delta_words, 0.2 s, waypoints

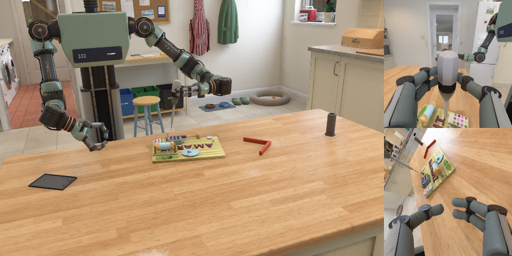R -368 512 1296, 77 57 27, -20 63 -75, 14, tips 0 -16 130, 12 15 131, -12 15 131. L -80 352 1457, -92 -3 -39, -39 2 92, 27, tips 0 22 144, 12 -22 146, -12 -22 146. Base. Camera 617, -1 34 94, 100 4 0

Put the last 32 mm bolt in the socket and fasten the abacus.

R right 0 tipaway 0 close 1t500500500i500500500m500499500 L right 74 down 7 away 47 tipaway 4 ccw 5 tipright 7 close 15t500469485i500525490m500525490 B500499500
